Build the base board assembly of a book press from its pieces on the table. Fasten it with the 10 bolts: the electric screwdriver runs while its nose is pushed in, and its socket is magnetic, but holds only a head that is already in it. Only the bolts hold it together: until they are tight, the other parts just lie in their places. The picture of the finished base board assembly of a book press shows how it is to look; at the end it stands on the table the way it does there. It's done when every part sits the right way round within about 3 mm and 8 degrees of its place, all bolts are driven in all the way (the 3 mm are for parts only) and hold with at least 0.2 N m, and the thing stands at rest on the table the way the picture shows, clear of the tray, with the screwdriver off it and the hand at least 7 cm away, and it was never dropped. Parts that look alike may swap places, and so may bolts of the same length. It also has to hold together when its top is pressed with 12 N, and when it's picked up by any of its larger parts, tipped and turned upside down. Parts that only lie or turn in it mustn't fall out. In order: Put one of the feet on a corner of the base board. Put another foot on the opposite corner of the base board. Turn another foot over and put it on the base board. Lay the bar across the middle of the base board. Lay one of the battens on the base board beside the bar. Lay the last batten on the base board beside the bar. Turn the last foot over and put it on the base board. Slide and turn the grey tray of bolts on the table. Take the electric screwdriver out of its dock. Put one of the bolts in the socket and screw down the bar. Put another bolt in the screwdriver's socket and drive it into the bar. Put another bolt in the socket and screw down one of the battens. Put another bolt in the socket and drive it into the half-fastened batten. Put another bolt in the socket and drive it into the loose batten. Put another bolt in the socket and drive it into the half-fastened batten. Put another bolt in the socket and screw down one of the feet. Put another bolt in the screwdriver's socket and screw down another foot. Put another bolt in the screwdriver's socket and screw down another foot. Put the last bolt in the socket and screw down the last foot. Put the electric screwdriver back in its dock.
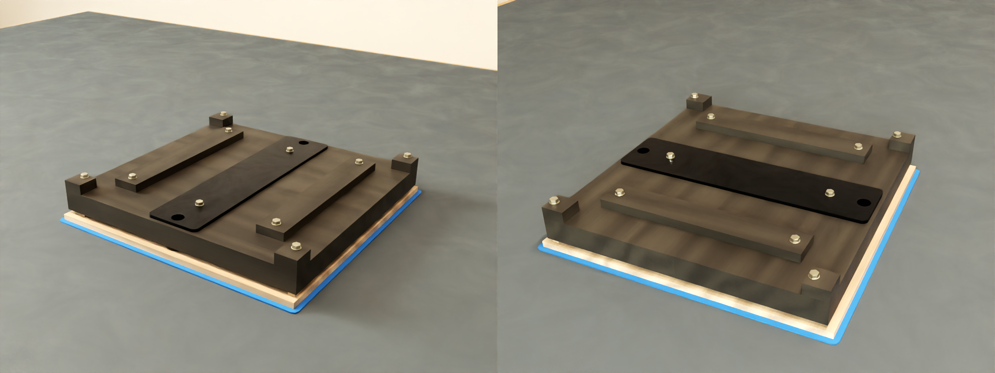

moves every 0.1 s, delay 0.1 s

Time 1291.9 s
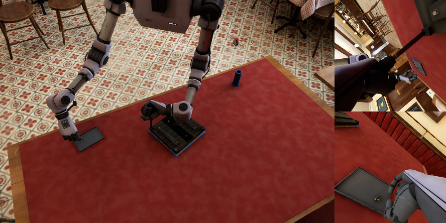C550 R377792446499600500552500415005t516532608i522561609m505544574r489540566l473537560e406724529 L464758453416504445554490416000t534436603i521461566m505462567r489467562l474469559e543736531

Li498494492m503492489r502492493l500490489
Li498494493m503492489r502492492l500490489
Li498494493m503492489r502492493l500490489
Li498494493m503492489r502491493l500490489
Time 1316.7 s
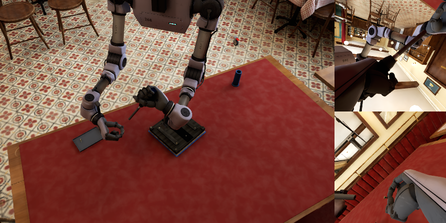C550 R447757428597522494492508401000t516540608i521551609m505544571r489541562l473539556e429732531 L465701438425439472542489410000t534436603i521461566m505462567r489467562l474469559e533733504

Li498494493m503492490r502491493l500490489
Li498494493m503492490r502492493l500490489
Li498494493m503492489r502492493l500490489
Li498494493m503492489r502492492l500490489
Li498494493m503492489r502491493l500490489
Li498494493m503492490r502491493l500490489
Li498494493m503492490r502491493l500490489
Li498494493m503492489r502492493l500490489
Li498494493m503492489r502492493l500490489
Li498494493m503492489r502492492l500490489
Li498494493m503492490r502492492l500490489
Li498494493m503492490r502491493l500490489
Li498493493m503492490r502491493l500490489
Li498493493m503492489r502491493l500490489
Li498494493m503492489r502491493l500490489
Li498494493m503492490r502491493l500490489
Li498494493m503492490r502492493l500490489
Li498494493m503492489r502492493l500490489
Li498494493m503492489r502492492l500490489
Li498494493m503492489r502491493l500490489
Li498494493m503492490r502491493l500490489
Li498494493m503492490r502491493l500490489
Li498494493m503492490r502492493l500490489
Li498494493m503492489r502492493l500490489
Li498494493m503492489r502492492l500490489
Li498494493m503492489r502492492l500490489
Li498494493m503492490r502491493l500490489
Li498493493m503492490r502491493l500490489
Li498494493m503492490r502491493l500490489
Li498494493m503492489r502491493l500490489
Li498494493m503492489r502491493l500490489
Li498494493m503492490r502492493l500490489
Li498494493m503492490r502492493l500490489
Li498494493m503492489r502492493l500490489
Li498494493m503492489r502491493l500490489
Li498494493m503492489r502491492l500490489
Li498494493m503492490r502492492l500490489
Li498494493m503492490r502492493l500490489
R501500500499502499500 L498501501499500499500i498494493m503492490r502491493l500490489
R501500501497505499500 L496503503497499497500i498494493m503492489r502491493l500490489
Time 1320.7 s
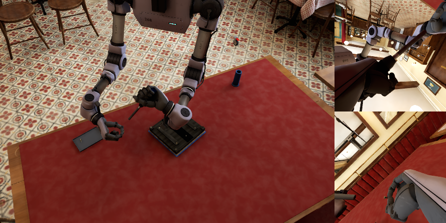C550 R447757428597522494492508401000t516540608i521551609m505544571r489541562l473539556e429732531 L465701438425439472542489410000t534436603i521461566m505462567r489467562l474469559e533733504

R502501501495509498500 L494507505494499494500i498494493m503492489r502491493l500490489
R504502501492513496500 L491511508491498491500i498494493m503492489r502491493l500490489
R507502501489517494500 L489513510489498489500i498494493m503492490r502492493l500490489
R508502501488520494500 L488513511489498489500i498494493m503492490r502492492l500490489
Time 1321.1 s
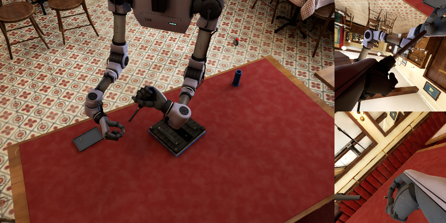C550 R448757428596518481480501402000t516540608i521551609m505544571r489541562l473539556e432734537 L462705440421443476542478412000t534436603i521461566m505462566r489467562l474469559e533733505

R507502500488520494500 L490511509491498490500i498494493m503492489r502492492l500490489
R506502500489518494500 L493508506494499493500i498494493m503492489r502491493l500490489
R506500501492514495500 L495505503496499495500i498494493m503492490r502491493l500490489
R506496503495509497500 Li498494493m503492490r502491493l500490489
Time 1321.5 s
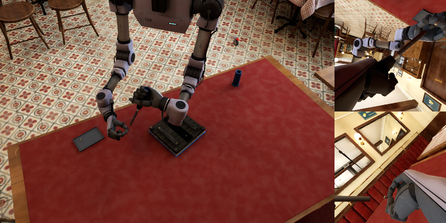C550 R451758427588504452453487413000t516540608i521551609m505544571r489541562l473539556e440736546 L458710445415451481541461417000t534436603i521461566m505462566r489467562l474469559e533734508

R506492505497505499500 Li498494493m503492489r502491493l500490489
R505491505 Li498494493m503492489r502491493l500490489
R504493504 Li498494493m503492489r502492493l500490489
R502496502500500499500 Li498494493m503492490r502492493l500490489
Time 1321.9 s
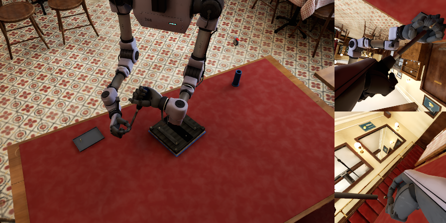C550 R453755429583499444445484418000t516540608i521551609m505544571r489541562l473539556e444736550 L457710445414452481541459418000t534436603i521461566m505462566r489467562l474469559e533734508

R500499500 Li498494493m503492490r502492492l500490489
Li498494493m503492489r502492492l500490489
Li498494493m503492489r502491493l500490489
Li498494493m503492490r502491493l500490489
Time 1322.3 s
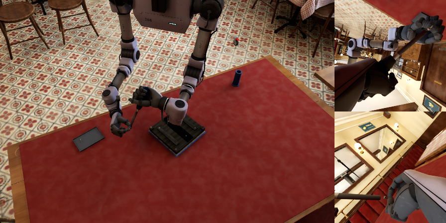C550 R453754429583499444445484418000t516540608i521551609m505544571r489541562l473539556e445736551 L457710445414452481541459418000t534436603i521461566m505462566r489467562l474469559e533734508

Li498494493m503492490r502491493l500490489
Rt500503498 Li498494493m503492490r502491493l500490489
Li498494493m503492489r502491493l500490489
Li498494493m503492489r502492493l500490489
Li498494493m503492489r502492493l500490489
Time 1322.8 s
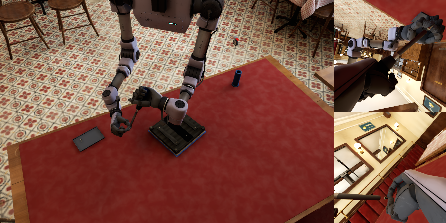C550 R453754429583499444445484418000t515540608i521550609m505544571r489541562l473539556e445736551 L457710445414452481541459418000t534436603i521461566m505462567r489467562l474469559e533734508

Li498494493m503492489r502492492l500490489
Li498494493m503492490r502491493l500490489
Li498494493m503492490r502491493l500490489
Li498494493m503492490r502491493l500490489
Li498494493m503492489r502492493l500490489
Li498494493m503492489r502492492l500490489
Li498494493m503492489r502492492l500490489
Li498494493m503492489r502491493l500490489
Rt502503499 Li498494493m503492490r502491493l500490489
Li498494493m503492490r502491493l500490489
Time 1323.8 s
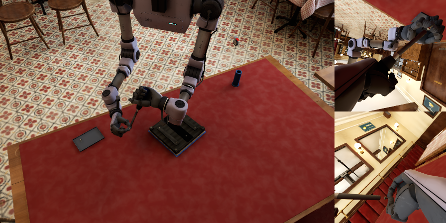C550 R453754429583499444445484418000t515540608i521550609m505544571r489541562l473539556e445736551 L457710445414452481541459418000t534436603i521461566m505462566r489467562l474469559e533734508

Li498494493m503492489r502491493l500490489
Li498494493m503492489r502491493l500490489
Li498494493m503492489r502492493l500490489
Li498494493m503492490r502492493l500490489
Li498494493m503492490r502492492l500490489
Li498494493m503492490r502491492l500490489
Li498494493m503492489r502491493l500490489
Li498494493m503492489r502491493l500490489
Li498494493m503492490r502491493l500490489
Li498494493m503492490r502491493l500490489
Li498494493m503492489r502491493l500490489
Li498494493m503492489r502492493l500490489
Li498494493m503492489r502492492l500490489
Li498494493m503492490r502492492l500490489
Li498494493m503492490r502491493l500490489
Li498494493m503492490r502491493l500490489
Li498494493m503492489r502491493l500490489
Li498494493m503492489r502491493l500490489
Li498494493m503492489r502491493l500490489
Li498494493m503492489r502492493l500490489
Li498494493m503492490r502492492l500490489
Li498494493m503492490r502492492l500490489
Li498494493m503492489r502491493l500490489
Li498494493m503492489r502491493l500490489
Li498494493m503492489r502491493l500490489
R501499500 Li498494493m503492490r502491493l500490489
R502498502503502499500 Li498494493m503492490r502491493l500490489
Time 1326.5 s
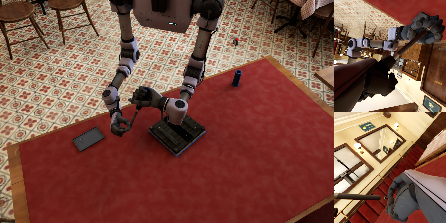C550 R453754429583499444445484418000t515540608i521550609m505544571r489541562l473539556e445736551 L457710445414452481541459418000t534436603i521461566m505462566r489467562l474469559e533734508

R503496503505504498500 Li498494493m503492489r502492493l500490489
R503495504505505497500 Li498494493m503492489r502492493l500490489
R503496503504505497500 Li498494493m503492489r502492492l500490489
R502497501 Li498494493m503492489r502491492l500490489
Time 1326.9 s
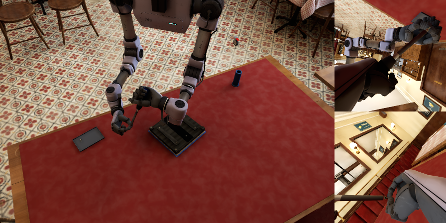C550 R454753430581500441442489420000t515540608i521550609m505544571r489541562l473539556e451736554 L457710445414452481541459418000t534436603i521461566m505462567r489467562l474469559e533734508

R501498500501501500500 Li498494493m503492490r502491493l500490489
R499498500 Li498494493m503492490r502491493l500490489
Li498494493m503492490r502491493l500490489
R501499500 Li498494493m503492489r502491493l500490489
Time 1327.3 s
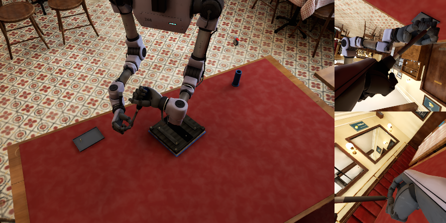C550 R455752431579500438439493421000t515540608i521550609m505544571r489541562l473539556e454736555 L457710445414453481541459418000t534436603i521461566m505462567r489467562l474469559e533734508

Li498494493m503492489r502492493l500490489
R501500500 Li498494493m503492489r502492493l500490489
Li498494493m503492489r502492492l500490489
Li498494493m503492489r502491493l500490489
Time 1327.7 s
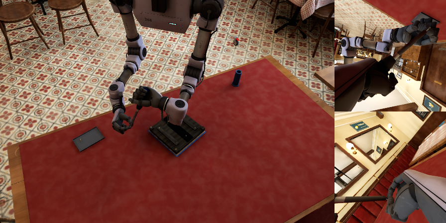C550 R455751431579500438439493421000t515540608i521550609m505544571r489541562l473539556e455736555 L457710445414453481541459418000t534436603i521461566m505462566r489467562l474469559e533734508

R500500501 Li498493493m503492490r502491493l500490489
Li498493493m503492490r502491493l500490489
R499499500 Li498494493m503492489r502492493l500490489
Li498494493m503492489r502492492l500490489
R501499500 Li498494492m503492489r502492492l500490489
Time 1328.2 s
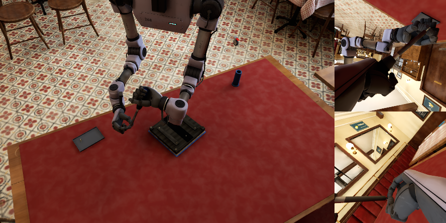C550 R455751431579500438439493421000t515540608i521550609m505544571r489541562l473539556e455736555 L457710445414453481541459418000t534436603i521461566m505462567r489467562l474469559e533734508

R501499500 Li498494492m503492489r502491493l500490489
Li498493493m503492490r502491493l500490489
Li498493493m503492490r502491493l500490489
Li498493493m503492490r502491493l500490489
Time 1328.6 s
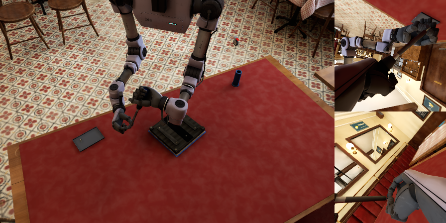C550 R455751431579500438439493421000t515541608i521551609m505544571r489541562l473539556e455735555 L457710445414453481541459418000t534436603i521461566m505462567r489467562l474469559e533734508

Li498493493m503492489r502491493l500490489
Li498494493m503492489r502491493l500490489
Li498494493m503492489r502492493l500490489
Li498494493m503492490r502492492l500490489
Li498493493m503492490r502492492l500490489
Li498493493m503492489r502491493l500490489
Li498494493m503492489r502491493l500490489
Li498494493m503492489r502491493l500490489
Li498494493m503492490r502491493l500490489
Li498493493m503492490r502491493l500490489
Li498494493m503492489r502492493l500490489
Li498494493m503492489r502492492l500490489
Li498494493m503492489r502492492l500490489
Li498494493m503492489r502491493l500490489
Li498493493m503492490r502491493l500490489
Li498493493m503492490r502491493l500490489
Li498494493m503492489r502491493l500490489
Li498494493m503492489r502491493l500490489
Li498494493m503492489r502492493l500490489
Li498494493m503492489r502492492l500490489
Li498494492m503492489r502492492l500490489
Li498494493m503492489r502491493l500490489
Li498493493m503492490r502491493l500490489
Li498493493m503492490r502491493l500490489
Li498493493m503492490r502491493l500490489
Li498494493m503492489r502491493l500490489
Li498494493m503492489r502492493l500490489
Li498494493m503492489r502492493l500490489
Li498494493m503492489r502492493l500490489
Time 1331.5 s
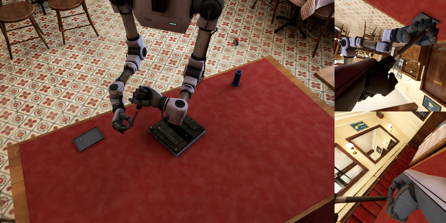C550 R455751431579500438439493421000t515541608i521551609m505544571r489541562l473539556e455736555 L457710445414453481541459418000t534436603i521461566m505462566r489467562l474469559e533734508

Li498494493m503492489r502491493l500490489
Li498494493m503492489r502491492l500490489
Li498494493m503492489r502492492l500490489
Li498494493m503492490r502492493l500490489
Li498493493m503492490r502491493l500490489
Rt503503498 Li498493493m503492490r502491493l500490489
Li498494493m503492489r502491493l500490489
Li498494493m503492489r502492493l500490489
Li498494493m503492489r502492493l500490489
Li498494492m503492489r502492493l500490489
Li498494492m503492489r502491492l500490489
Li498493493m503492489r502491492l500490489
Li498493493m503492490r502491493l500490489
Li498493493m503492490r502491493l500490489
Li498494493m503492490r502491493l500490489
Li498494493m503492489r502492493l500490489
Li498493493m503492489r502492493l500490489
Li498493493m503492489r502492492l500490489
Li498494493m503492489r502491492l500490489
Li498494493m503492489r502491493l500490489
Li498494493m503492490r502491493l500490489
Li498493493m503492490r502491493l500490489
Li498493493m503492489r502491493l500490489
Li498494493m503492489r502492493l500490489
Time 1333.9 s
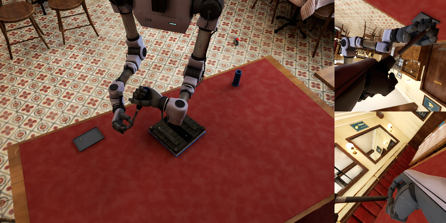C550 R455751431579500438439493421000t516540608i521551609m505544571r489541562l473539556e455736555 L457710445414453481541459418000t534436603i521461566m505462567r489467562l474469559e533734508

Li498494493m503492489r502492492l500490489
Rt502504498 Li498494493m503492489r502492492l500490489
Rt501502499i500498498 Li498494493m503492489r502491493l500490489
Rt500499500i500499500 Li498494493m503492490r502491493l500490489
Ri500501500 Li498494493m503492490r502491493l500490489
Rt500499500 Li498494493m503492489r502491493l500490489
Rt500499500i500502500 Li498494493m503492489r502491493l500490489
Rt500498500i500502500 Li498494492m503492489r502492493l500490489
Rt500495500i500505500 Li498494492m503492489r502492493l500490489
Rt500493500i501508500m500500502r500499502l500499502 Li498493493m503492490r502492492l500490489
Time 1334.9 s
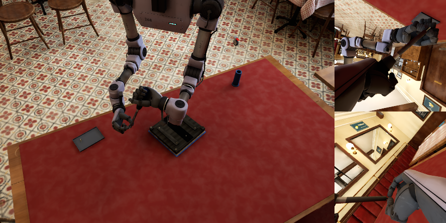C550 R455751431579500438439493421000t515538608i521553609m505544571r489541562l473539556e455735555 L457710445414453481541459418000t534436603i521461566m505462566r489467562l474469559e533734508

Rt500495500m500500503r500499503 Li498493493m503492490r502491493l500490489
Rt500498500l500500502 Li498493493m503492490r502491493l500490489
Rr500500502l500500501 Li498494493m503492489r502491493l500490489
Rm500500501l500500501 Li498494493m503492489r502492493l500490489
R497501501 L502499498i498493493m503492489r502492493l500490489
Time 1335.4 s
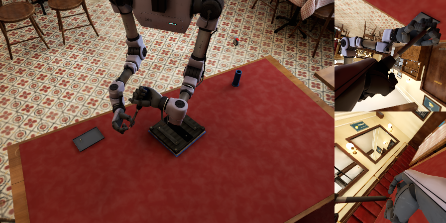C550 R455751431579500438439493421005t515532608i522560609m505544573r489540565l473538559e455735555 L457710445414452481541459418000t534436603i521461566m505462567r489467562l474469559e533734508

R492502504 L505499496i498493493m503492490r502492492l500490489
R487503506500499501500 L509502498501500499500i498493493m503492490r502491492l500490489
R485505506500497504500 L511505505502500498500i498494493m503492489r502491493l501490489
R479507505500494510500 L515509515504500496500i498494493m503492489r502491493l501490489
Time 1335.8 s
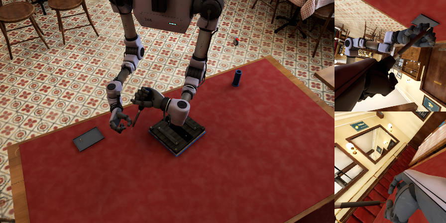C550 R451752433579501439440492421005t515532608i522560609m505544574r489540566l473538559e451736557 L460711444414453481540460418000t534436603i521461566m505462567r489467562l474469559e535734507

R471509504499490517500 L520514523507500494500i498494493m503492489r502491493l501490489
R463512503499486523500 L523517529508500493500i498493493m503492490r502491493l501490489
R456515503500483527500 L525519532509500493500i498493493m503492490r502491493l501490489
R453516503500481530500 L527520534509500492500i498494493m503492489r502492493l501490489
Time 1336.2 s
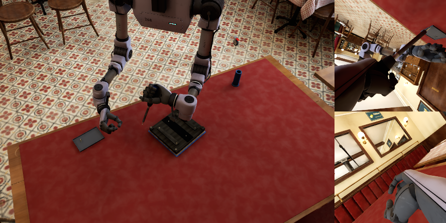C550 R438758435585524453458477412005t515532608i522560609m505544574r489540566l473538559e434736555 L469718455410463476537465414000t534436603i521461566m505462567r489467562l474469559e543736517

R453516503500481530500 L527520534509500492500i498494493m503492489r502492492l501490489
R454516503500482530500 L528520534510500492500i498494493m503492489r502492492l501490489
R455516504499482531500 L528520534510500492500i498494493m503492489r502491493l501490489
R456517504499481531500 L528519534509501492500i498494493m503492490r502491493l501490489
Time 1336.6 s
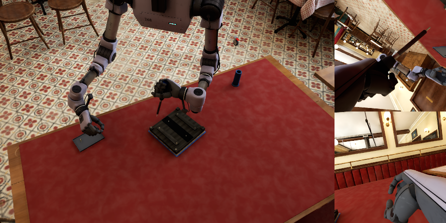C550 R417766437576561476497466406005t515532608i522561609m505544574r489540566l473538559e413731545 L481727469407478471534473410000t534436603i521461566m505462566r489467562l474469559e557736533

R457517503500481531500 L528519534509501492500i498494493m503492490r502491493l501490489
R459517503500481531500 L526518532509500492500i498494493m503492489r502491493l501490489
R459518505500481531500 L526519532509500492500i498494493m503492489r502491493l501490489
R459518506500482531500 L523519528508500493500i498494493m503492489r502492493l501490489
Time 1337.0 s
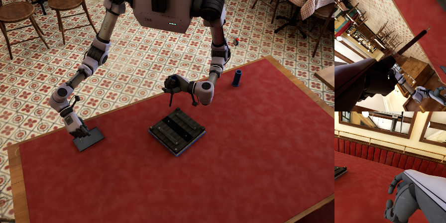C550 R399774439549587491534472410005t515532608i522561609m505544574r489540566l473538559e404725533 L491735482405492469532481407000t534436603i521461566m505462567r489467562l474469559e573730547

R459519505500482531500 L518518522506500495500i498494493m503492489r502492492l501490489
R464522503500484527500 L511517514504500497500i498494493m503492489r502492492l501490489
R476525502500489519500 L505518506502500498500i498494493m503492489r502491493l501490489
R487525501500494511500 L501517502i498494493m503492490r502491493l501490489
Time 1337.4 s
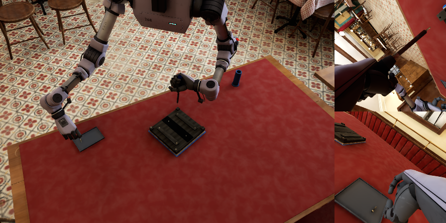C550 R379784442506600499566495425005t515532608i522561609m505544574r489540566l473538559e402720524 L499744492405502469531488406000t534436603i521461566m505462566r489467562l474469559e582724554

R496521500 L500516500i498494493m503492490r502491493l501490489
R499513499 L500511499i498494493m503492489r502491493l501490489
R500506499500500501500 Li498494492m503492489r502491493l501490489
L500500501501500499500i498494492m503492489r502492493l501490489
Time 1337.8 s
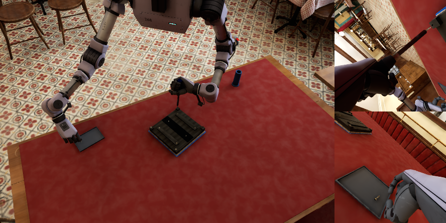C550 R377792443500600499569500427005t515532608i522561609m505544574r489540566l473538559e403718519 L500750492405502469531488406000t534436603i521461566m505462567r489467562l474469559e580725554

Li498493493m503492489r502492492l501490489
L500500500i498493493m503492489r502492492l501490489
Li498493493m503492490r502491493l501490489
Li498493493m503492490r502491493l501490489
Li498493493m503492489r502491493l501490489
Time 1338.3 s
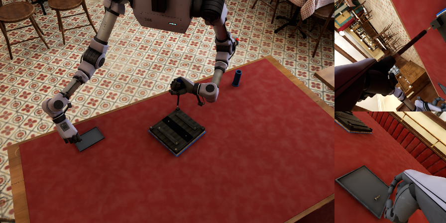C550 R377792442499600499569500427005t515532608i522561609m505544574r489540566l473538559e403718519 L500750492405503469531488406000t534436603i521461566m505462567r489467562l474469559e580725554

Li498494493m503492489r502491493l501490489
Li498494493m503492489r502491493l501490489
Li498494493m503492489r502492493l501490489
Li498493493m503492489r502492492l501490489
Li498493493m503492489r502492492l501490489
Li498494493m503492490r502491493l501490489
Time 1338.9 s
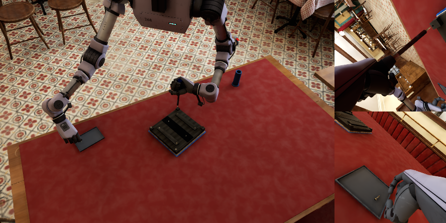C550 R377792442499600499569500427005t515532608i522561609m505544574r489540566l473538559e403718519 L500750492405503469531488406000t534436603i521461566m505462566r489467562l474469559e580725554

Li498494493m503492490r502491493l501490489
Li498494493m503492489r502491493l501490489
Li498493493m503492489r502491493l501490489
Li498493493m503492489r502491493l501490489
Li498494493m503492489r502492493l501490489
Li498494493m503492489r502492492l501490489
Li498494493m503492489r502492492l501490489
